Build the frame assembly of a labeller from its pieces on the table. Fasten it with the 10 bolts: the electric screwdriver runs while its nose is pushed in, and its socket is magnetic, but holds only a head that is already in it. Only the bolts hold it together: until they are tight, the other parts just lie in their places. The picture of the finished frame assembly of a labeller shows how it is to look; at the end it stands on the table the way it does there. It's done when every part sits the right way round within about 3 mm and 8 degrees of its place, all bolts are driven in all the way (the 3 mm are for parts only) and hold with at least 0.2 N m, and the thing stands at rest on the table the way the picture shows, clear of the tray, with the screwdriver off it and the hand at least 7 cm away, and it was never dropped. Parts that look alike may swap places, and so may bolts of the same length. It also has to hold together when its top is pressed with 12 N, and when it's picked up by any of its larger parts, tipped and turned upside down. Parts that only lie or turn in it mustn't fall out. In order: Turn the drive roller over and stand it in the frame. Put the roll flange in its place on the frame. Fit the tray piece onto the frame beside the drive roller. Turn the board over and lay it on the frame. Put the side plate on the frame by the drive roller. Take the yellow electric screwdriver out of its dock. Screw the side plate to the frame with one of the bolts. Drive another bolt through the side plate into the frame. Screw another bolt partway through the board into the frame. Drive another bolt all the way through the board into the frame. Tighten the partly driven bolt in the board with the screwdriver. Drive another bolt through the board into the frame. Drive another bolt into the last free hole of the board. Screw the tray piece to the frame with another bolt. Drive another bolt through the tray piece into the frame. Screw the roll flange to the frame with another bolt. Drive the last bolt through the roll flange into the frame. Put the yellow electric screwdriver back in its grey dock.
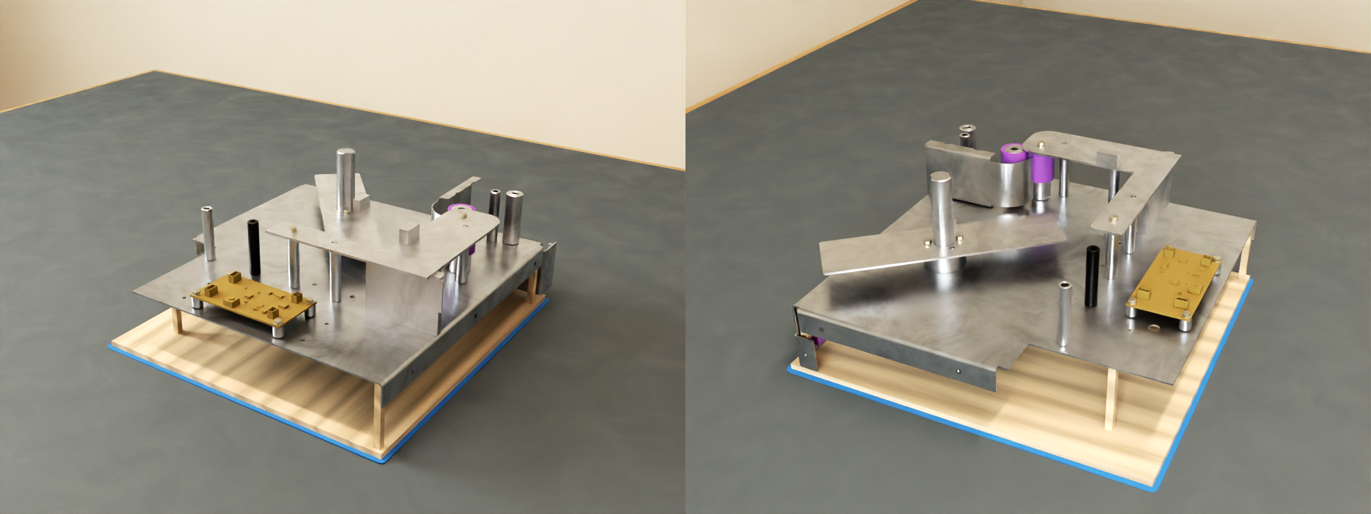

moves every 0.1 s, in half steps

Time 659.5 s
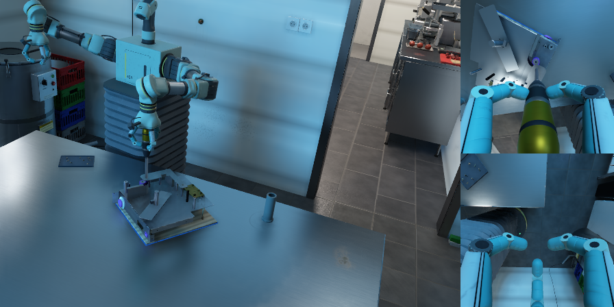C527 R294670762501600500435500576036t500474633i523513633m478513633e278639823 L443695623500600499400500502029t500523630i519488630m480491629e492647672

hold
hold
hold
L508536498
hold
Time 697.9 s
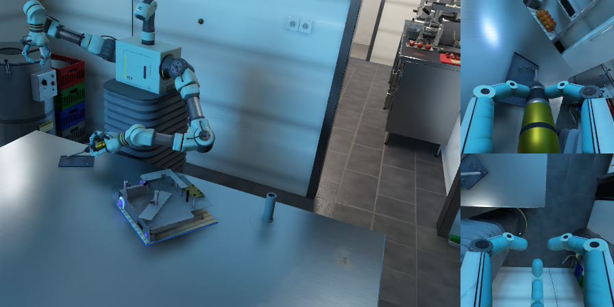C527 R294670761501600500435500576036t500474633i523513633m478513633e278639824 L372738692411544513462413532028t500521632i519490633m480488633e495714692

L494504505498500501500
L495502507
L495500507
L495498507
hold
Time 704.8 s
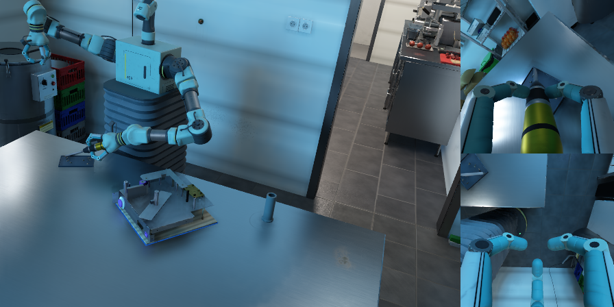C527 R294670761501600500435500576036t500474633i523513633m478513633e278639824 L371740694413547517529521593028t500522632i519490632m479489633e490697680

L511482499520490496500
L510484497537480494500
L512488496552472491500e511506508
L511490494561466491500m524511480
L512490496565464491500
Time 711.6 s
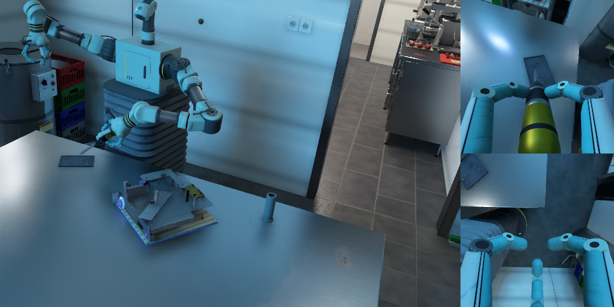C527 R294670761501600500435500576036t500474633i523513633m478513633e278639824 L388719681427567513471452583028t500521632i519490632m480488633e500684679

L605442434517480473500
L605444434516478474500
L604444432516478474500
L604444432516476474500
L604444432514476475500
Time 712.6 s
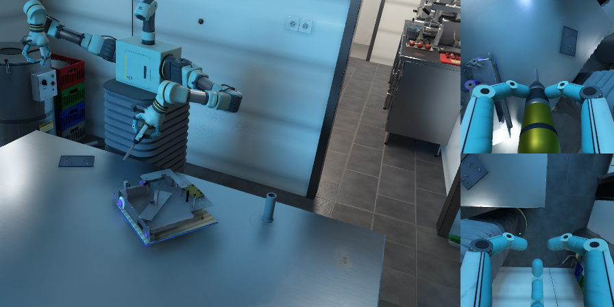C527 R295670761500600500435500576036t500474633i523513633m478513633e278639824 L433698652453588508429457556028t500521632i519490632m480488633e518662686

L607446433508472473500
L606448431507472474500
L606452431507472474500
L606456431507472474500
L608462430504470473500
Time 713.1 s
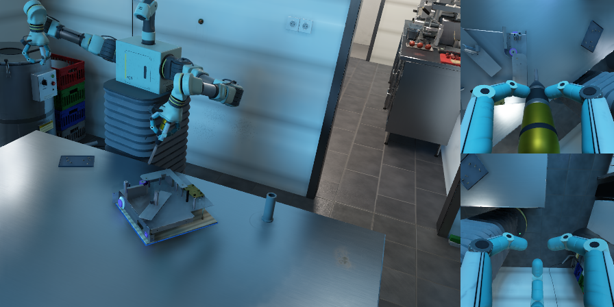C527 R295670761500600500435500576036t500474633i523513633m478513633e278639824 L455688638468595505413469537028t500521632i519490632m480488633e518655686

L610470429504470473500
L610482429501468472500
L611492428501468472500
L613498427501468472500
L608506430499470473500
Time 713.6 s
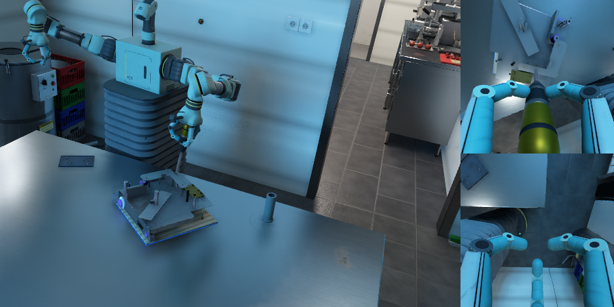C527 R295670761500600500435500576036t500474633i523513633m478513633e278639824 L476686624483599502403483518028t500521632i519490632m480488633e514649684

L597518435499472476500
L579534447496478480500
L552550466497484486500
L530558484497492490500
L512550496
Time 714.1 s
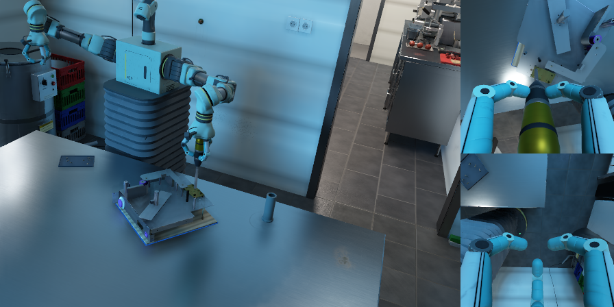C527 R295670761500600500435500576036t500474633i523513633m478513633e278639824 L492695613496600499400496502028t500521632i519490632m480488633e510649681

L505532502
L500514504i477512482
hold
hold
hold
hold
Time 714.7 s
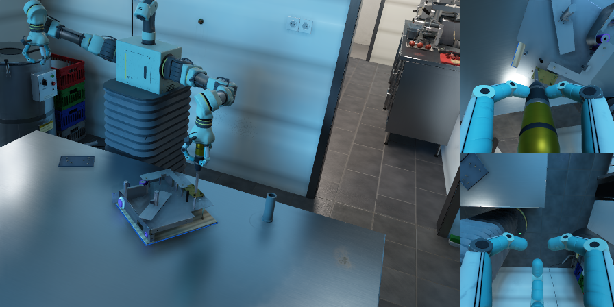C527 R295670761500600500435500576036t500474633i523513633m478513633e278639824 L492699613497600499400497503028t500521632i519490632m480488633e511652682

Lm523512480
hold
hold
L499494503
hold
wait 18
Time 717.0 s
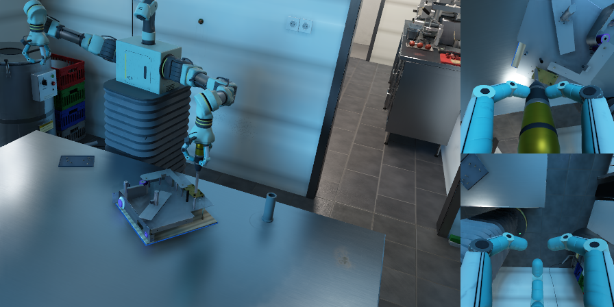C527 R295670761500600500435500576036t500474633i523513633m478513633e278639824 L492699613497600499400497503028t500521632i519490632m480489633e511652681

hold
hold
hold
hold
hold
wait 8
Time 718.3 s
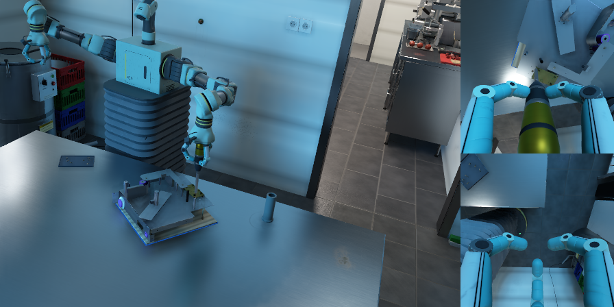C527 R295670761500600500435500576036t500474633i523513633m478513633e278639824 L492699613497600499400497503028t500521632i519490632m480489633e511652681

hold
hold
hold
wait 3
L499498503
L496502502503500501500
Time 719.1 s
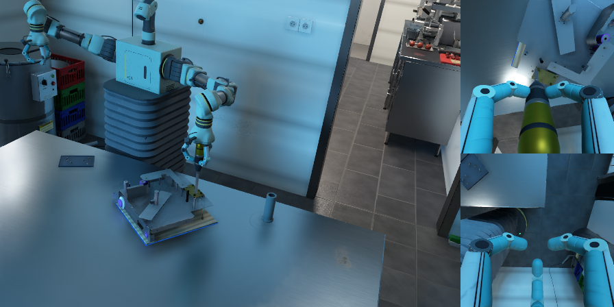C527 R295670761500600500435500576036t500474633i523513633m478513633e278639824 L492699613497600499400497503028t500521632i519490632m480489633e511652681

L496506502
L495506503i477511482
L496504502
L496498502500500500500
hold
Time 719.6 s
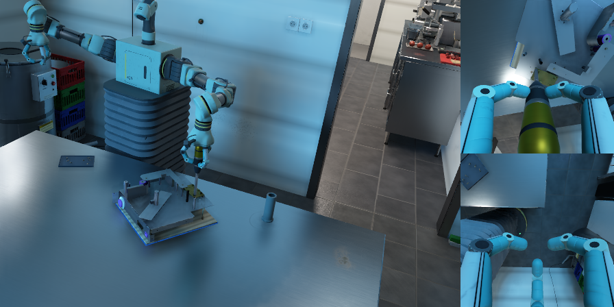C527 R295670761500600500435500576036t500474633i523513633m478513633e278639824 L492701613496600500400496502028t500521632i519490632m480489633e510653681

hold
hold
hold
hold
hold
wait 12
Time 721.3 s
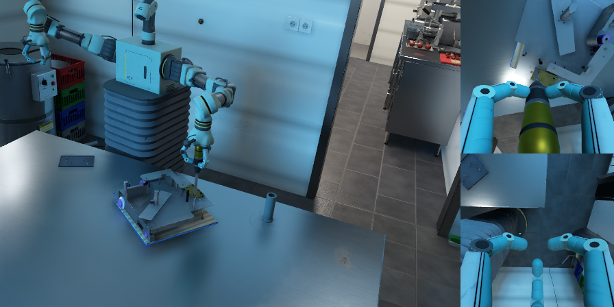C527 R295670761500600500435500576036t500474633i523513633m478513633e278639824 L492701613496600500400496502028t500521632i519490632m480489633e510652681

hold
hold
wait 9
Li476511482
hold
hold
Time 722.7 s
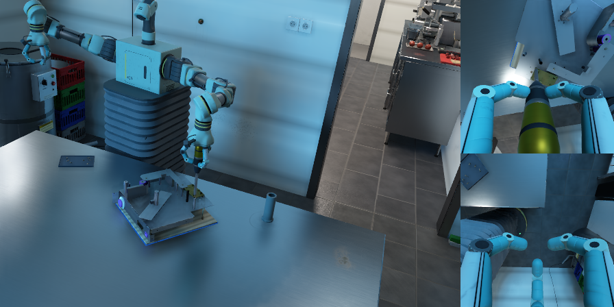C527 R295670761500600500435500576036t500474633i523513633m478513633e278639824 L492701613496600500400496502028t500521632i519490632m480489633e510652681

hold
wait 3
L500496504
hold
L500500504
L500502504
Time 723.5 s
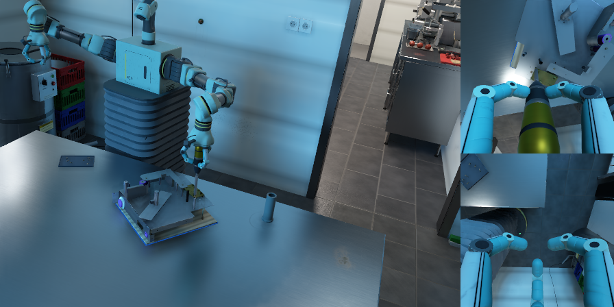C527 R295670761500600500435500576036t500474633i523513633m478513633e278639824 L492701613496600500400496502028t500521632i519490632m480489633e510653681

L500504504
L500502504
L499502503
L499502503
L499502503
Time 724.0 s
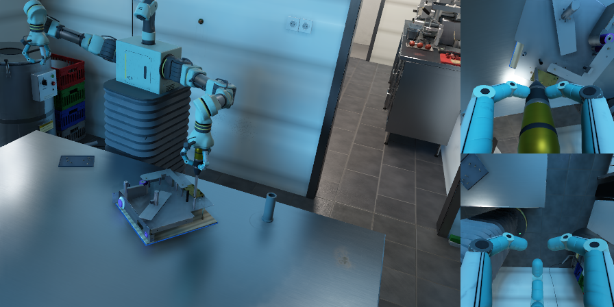C527 R295670761500600500435500576036t500474633i523513633m478513633e278639824 L492703613496600501400496502028t500521632i519490632m480489633e510653681

L499502503
L500504504
L500506504
L501494502
L501494502
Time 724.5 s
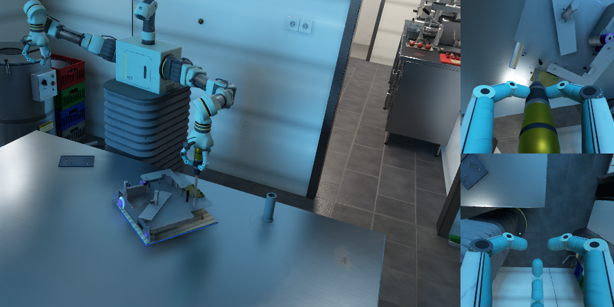C527 R295670761500600500435500576036t500474633i523513633m478513633e278639824 L492703613496600500400496502028t500521632i519490632m479489633e511654681

Lm523511481
hold
hold
hold
hold
hold
hold
Li477512481
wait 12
Li476512481
hold
hold
hold
hold
hold
hold
hold
hold
hold
hold
Lt501486490
hold
hold
hold
hold
L499494503
L499492503
hold
hold
L499496503
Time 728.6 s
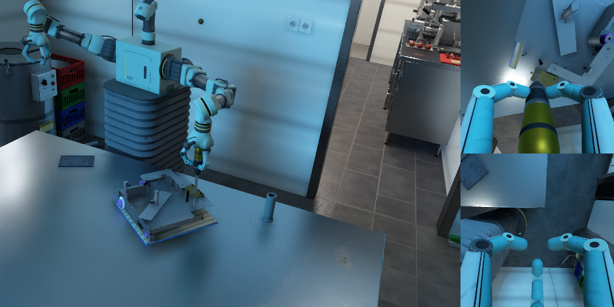C527 R295670761500600500435500576036t500474633i523513633m478513633e278639824 L492703613496600500400496502028t500521632i519490632m479489633e510653681

L499498503
L499502503
L499504503
L499504503
L499494503
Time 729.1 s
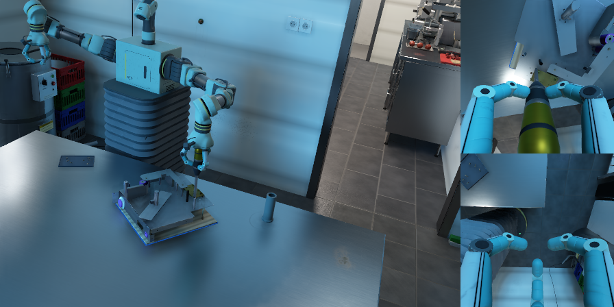C527 R295670762500600500435500576036t500474633i523513633m478513633e278639824 L492703613496600500400496502028t500521631i519490632m479489633e510654681

hold
hold
hold
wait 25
Lm524510481
hold
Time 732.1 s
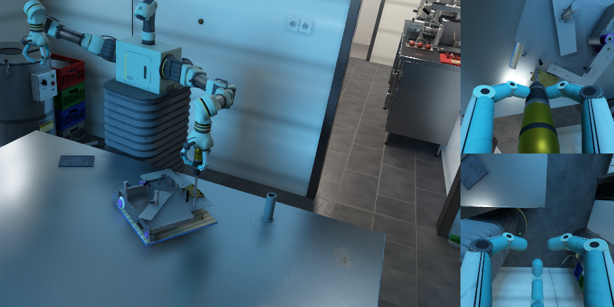C527 R295670761500600500435500576036t500474633i523513633m478513633e278639824 L492703613496600500400496502028t500521632i519490632m480489633e510654681

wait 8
L500498504
L500502504
L500506504
L501510502
L501512502
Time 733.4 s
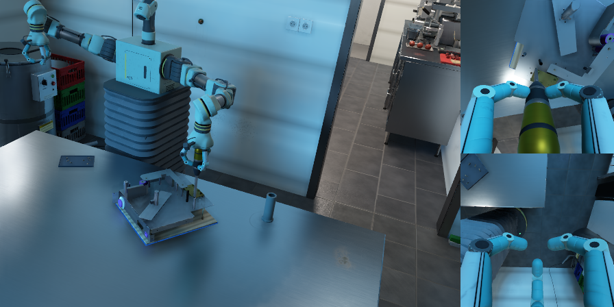C527 R295670762500600500435500576036t500474633i523513633m478513633e278639824 L492704613496600500400496502028t500521631i519490632m480488632e510654681

hold
hold
hold
hold
hold
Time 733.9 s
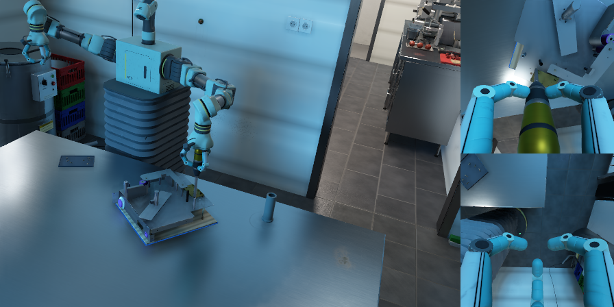C527 R295670762501600500435500576036t500474633i523513633m478513633e278639824 L492704613496600500400496502028t500521631i519490632m480488632e510654681

hold
hold
hold
hold
hold
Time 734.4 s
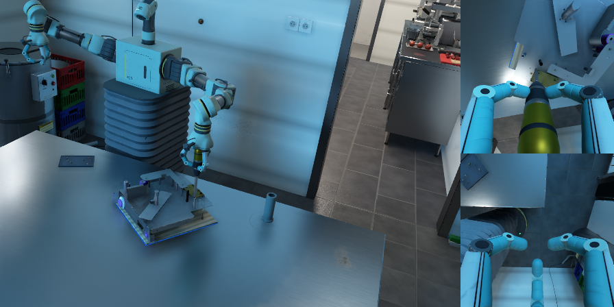C527 R295670761501600500435500576036t500474633i523513633m478513633e278639824 L492704613496600500400496502028t500521631i519490632m480488632e510654681

hold
L502502504
L502494504
L502488504
hold
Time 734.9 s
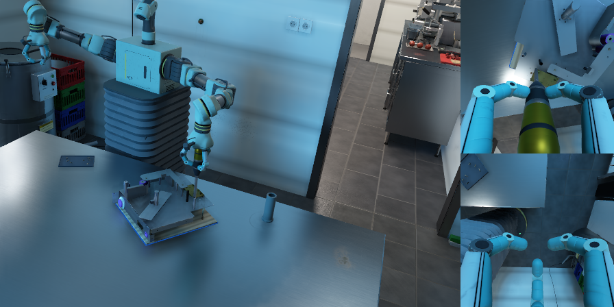C527 R295670761500600500435500576036t500474633i523513633m478513633e278639824 L492704613496600500400496502028t500521631i519490632m480488632e510654681

Li476513480
hold
hold
hold
Li476512480
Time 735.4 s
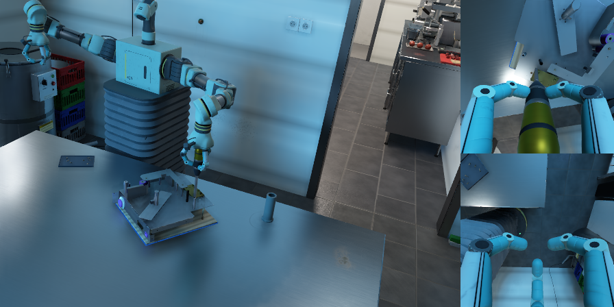C527 R295669761500600500435500576036t500474633i523513633m478513633e278639824 L492703613496600500400496502028t500521631i519490632m480488633e510654681

hold
hold
hold
L499496503
L499498503
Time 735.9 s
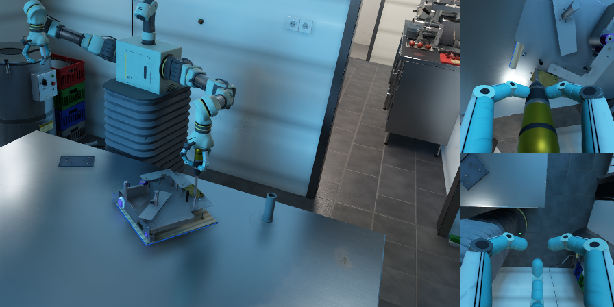C527 R295670761500600500435500576036t500474633i523513633m478513633e278639824 L492703613496600500400496502028t500521631i519490632m480488633e510654681

L497500504
hold
L499494503m523510482
Li476512481
hold
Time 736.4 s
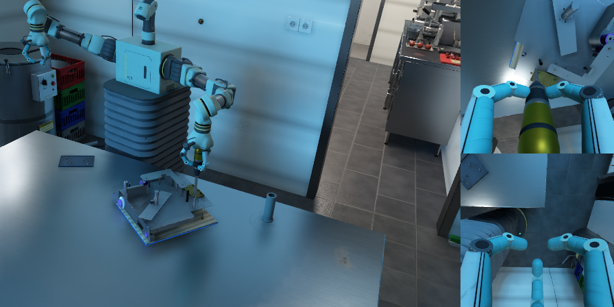C527 R295670761500600500435500576036t500474633i523513633m478513633e278639824 L492703613496600500400496502028t500521631i519490632m480488633e510654681

Li475512480
hold
hold
hold
hold
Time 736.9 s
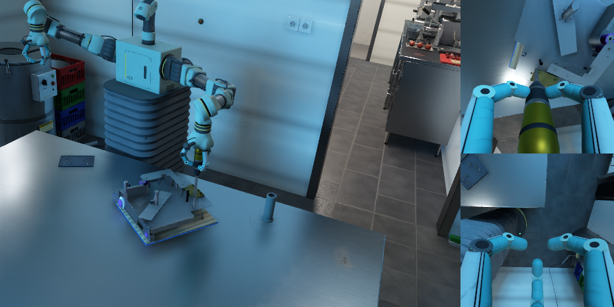C527 R295670761500600500435500576036t500474633i523513633m478513633e278639824 L492703613496600500400496502028t500521631i519490632m480488633e510654681

hold
hold
hold
hold
hold
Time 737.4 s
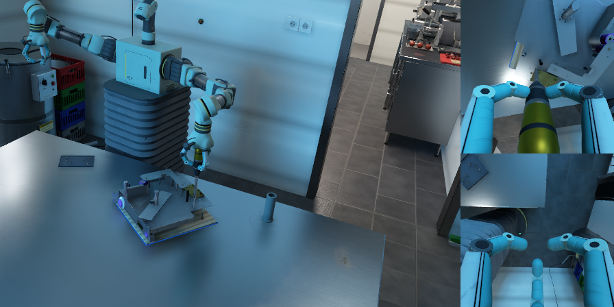C527 R295670761500600500435500576036t500474633i523513633m478513633e278639824 L492703613496600500400496502028t500521631i519490632m480488633e510654681

hold
hold
Lt501486491
hold
hold
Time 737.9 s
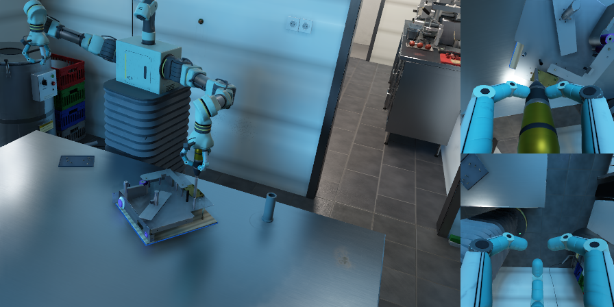C527 R295670761500600500435500576036t500474633i523513633m478513633e278639824 L492703613496600500400496502028t500521632i519490632m480488633e510654681

hold
hold
hold
hold
hold
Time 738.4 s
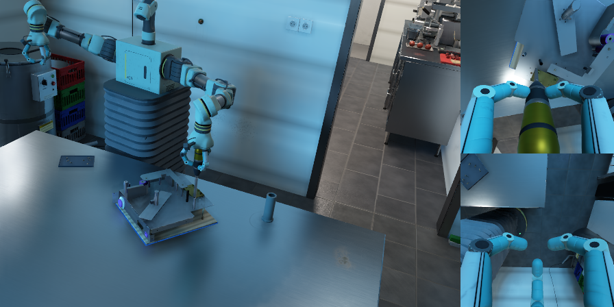C527 R295670761500600500435500576036t500474633i523513633m478513633e278639824 L492703613496600500400496502028t500521632i519490632m480488633e510654681

hold
hold
hold
hold
hold
